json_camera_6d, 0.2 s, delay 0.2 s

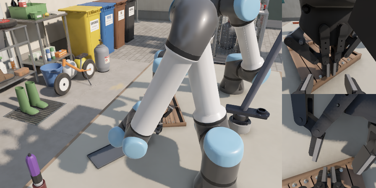R 88 120 1143, 0 89 46, -96 -12 25, 6. L 61 138 1109, 53 -8 85, 83 25 -50, 54. Camera 1454, -2 -88 -47
{"right": {"position": [0.088, 0.120, 1.143], "rotation": [-0.277, 0.443, -0.853, -0.961, -0.123, 0.248], "gripper": 0.006}, "left": {"position": [0.061, 0.138, 1.109], "rotation": [0.175, -0.965, -0.195, 0.831, 0.251, -0.497], "gripper": 0.054}}

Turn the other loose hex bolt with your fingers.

{"right": {"position": [0.091, 0.137, 1.155], "rotation": [-0.276, 0.449, -0.850, -0.961, -0.114, 0.252], "gripper": 0.000}, "left": {"position": [0.061, 0.138, 1.109], "rotation": [0.174, -0.965, -0.195, 0.831, 0.250, -0.497], "gripper": 0.054}}
